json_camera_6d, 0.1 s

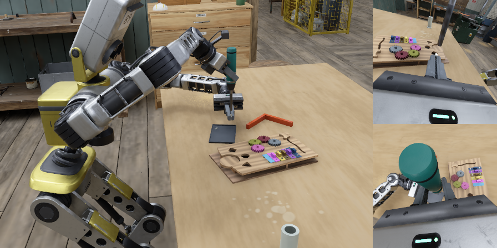R 154 -165 1325, 67 47 57, 43 38 -82, 33. L 162 -28 1411, 2 59 -80, -100 4 1, 2. Base. Camera 691, -4 -90 -43
{"right": {"position": [0.154, -0.165, 1.325], "rotation": [0.604, -0.796, -0.046, 0.434, 0.377, -0.818], "gripper": 0.033}, "left": {"position": [0.162, -0.028, 1.411], "rotation": [-0.043, -0.803, -0.594, -0.999, 0.044, 0.013], "gripper": 0.002}, "base": [0.000, 0.000, 0.000]}

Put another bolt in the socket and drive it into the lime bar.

{"right": {"position": [0.154, -0.160, 1.327], "rotation": [0.601, -0.797, -0.057, 0.426, 0.381, -0.820], "gripper": 0.001}, "left": {"position": [0.162, -0.024, 1.407], "rotation": [-0.036, -0.811, -0.583, -0.999, 0.040, 0.006], "gripper": 0.000}, "base": [0.000, 0.000, 0.000]}
